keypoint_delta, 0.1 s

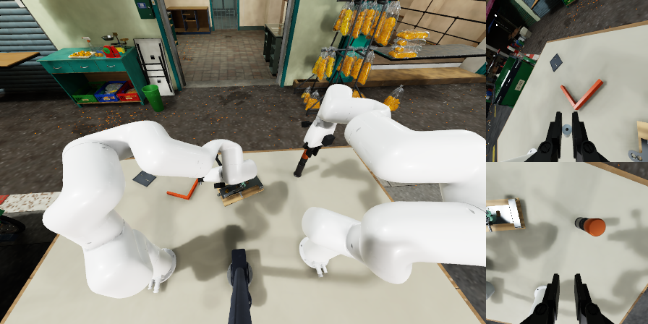R 308 514 507, 0 100 -1, 93 0 36, 21. L -185 628 440, -80 56 23, 59 65 48, 14. Camera 805, 0 76 65, 100 0 0

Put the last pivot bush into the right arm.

L549517500486481505496494498
